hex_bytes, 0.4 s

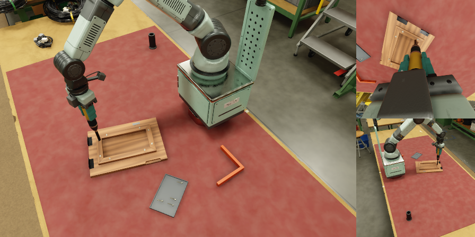R -338 721 650, 0 100 0, -79 0 61, 32. Camera 1690, -1 76 65, 100 1 0

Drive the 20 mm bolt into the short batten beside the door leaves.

7FA876814800800800FFF
